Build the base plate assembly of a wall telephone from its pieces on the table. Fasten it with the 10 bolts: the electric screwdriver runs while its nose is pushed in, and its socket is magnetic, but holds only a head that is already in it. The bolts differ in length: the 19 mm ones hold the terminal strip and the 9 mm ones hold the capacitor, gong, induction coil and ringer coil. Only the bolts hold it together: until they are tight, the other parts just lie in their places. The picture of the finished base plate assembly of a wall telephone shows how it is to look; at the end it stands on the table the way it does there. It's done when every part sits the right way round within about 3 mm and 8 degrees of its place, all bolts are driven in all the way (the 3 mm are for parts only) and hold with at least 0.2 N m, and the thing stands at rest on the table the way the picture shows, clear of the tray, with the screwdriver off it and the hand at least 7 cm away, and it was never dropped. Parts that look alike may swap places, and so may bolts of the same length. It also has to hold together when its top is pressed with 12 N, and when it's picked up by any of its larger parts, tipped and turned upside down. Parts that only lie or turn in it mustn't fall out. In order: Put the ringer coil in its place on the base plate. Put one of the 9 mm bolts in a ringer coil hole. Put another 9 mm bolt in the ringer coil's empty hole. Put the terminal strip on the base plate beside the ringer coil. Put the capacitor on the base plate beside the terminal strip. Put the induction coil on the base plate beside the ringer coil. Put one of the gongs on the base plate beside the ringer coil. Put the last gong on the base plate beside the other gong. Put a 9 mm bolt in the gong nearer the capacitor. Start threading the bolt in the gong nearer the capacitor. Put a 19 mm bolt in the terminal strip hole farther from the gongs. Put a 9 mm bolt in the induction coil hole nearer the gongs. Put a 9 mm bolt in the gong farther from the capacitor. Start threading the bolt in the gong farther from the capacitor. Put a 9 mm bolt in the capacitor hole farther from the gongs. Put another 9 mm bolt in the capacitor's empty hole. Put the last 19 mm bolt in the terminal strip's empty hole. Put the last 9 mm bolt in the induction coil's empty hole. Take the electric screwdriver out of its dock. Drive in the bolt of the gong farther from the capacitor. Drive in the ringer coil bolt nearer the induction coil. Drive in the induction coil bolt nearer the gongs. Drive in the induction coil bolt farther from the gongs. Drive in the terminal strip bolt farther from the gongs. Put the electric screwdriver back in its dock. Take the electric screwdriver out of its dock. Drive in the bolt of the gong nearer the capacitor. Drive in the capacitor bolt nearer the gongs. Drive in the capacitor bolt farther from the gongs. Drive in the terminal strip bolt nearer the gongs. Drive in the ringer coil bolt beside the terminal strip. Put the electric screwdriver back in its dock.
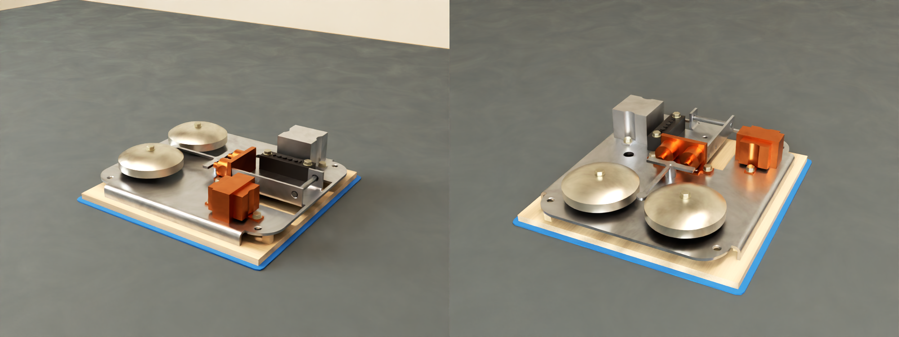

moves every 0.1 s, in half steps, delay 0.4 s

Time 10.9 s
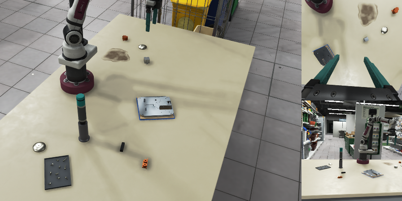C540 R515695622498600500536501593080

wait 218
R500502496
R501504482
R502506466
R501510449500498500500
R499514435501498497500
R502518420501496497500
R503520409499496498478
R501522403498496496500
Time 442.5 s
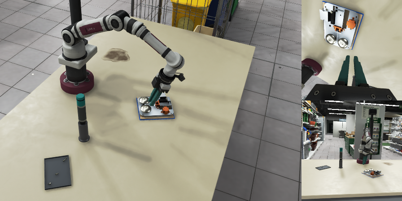C540 R514740528468594509531519407013

R432504421508488494500
R432504421508488492500
R432502421505488491500
R430502422502488490500
R428500421501490488500
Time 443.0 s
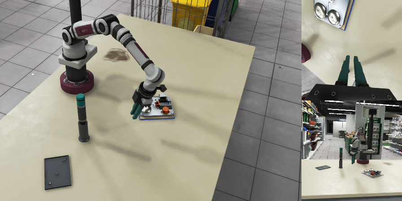C540 R496741507472595514542526413013

R424500422501490488500
R421500426500490489500
R418500429498490490500
R419498431495488489500
R415500433493488490500
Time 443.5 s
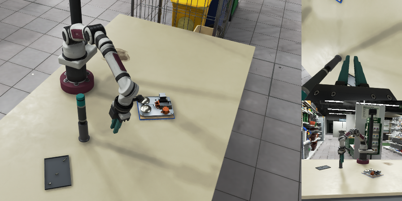C540 R477741485480596517553526419013

R413504436493488490500
R414510440493488490500
R416518443491488491500
R417530447489486490500
R421542450487486490500
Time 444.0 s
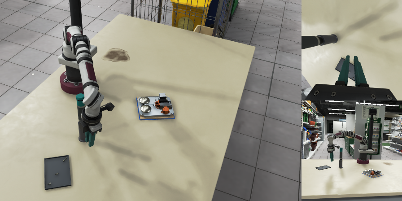C540 R455741466489598514564518425013

R437552462489490494500
R460562474490494498500
R482562484493496499500
R497556493
R501544497
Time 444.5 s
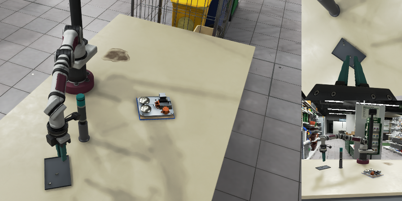C540 R432747451498600506573505432013

R504532498
R504516498
R502506499
hold
hold
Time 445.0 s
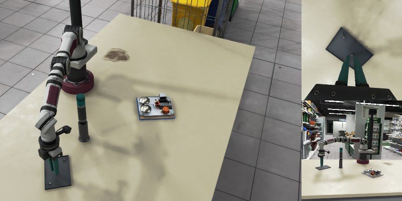C540 R426762448500600502576501435013

hold
hold
hold
hold
hold
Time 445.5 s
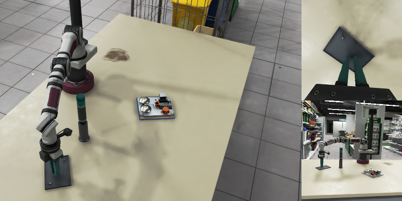C540 R427764448500600501576501435013

hold
hold
hold
hold
hold
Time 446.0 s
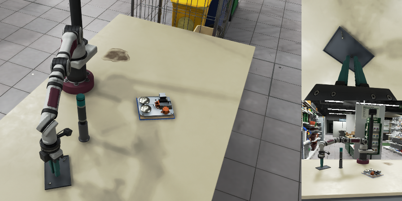C540 R427764448500600501576501435013

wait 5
R500504500
R500510500
R501512502
R499508503
R498504501
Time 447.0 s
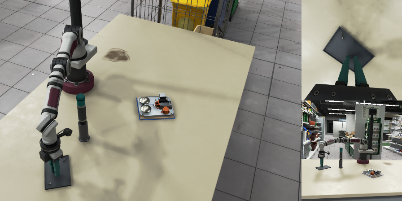C540 R427765448500600501576501435013

R500504500
R500502500
hold
R500502500500500500487
hold
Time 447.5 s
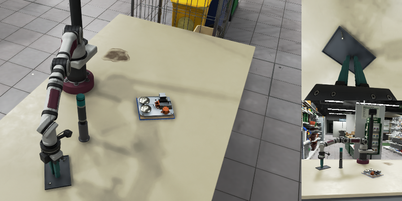C540 R427767448500600501576501435013

hold
hold
hold
hold
hold
hold
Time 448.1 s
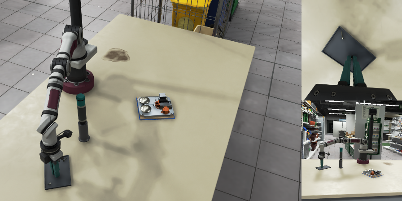C540 R427767448500600501576501435006

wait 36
R500498500
R500486500
R500470500
R500452500
R505436502502496499500
R518430512503484503500
R534432522506472504500
R544442531507466506500
R552456534507464506500
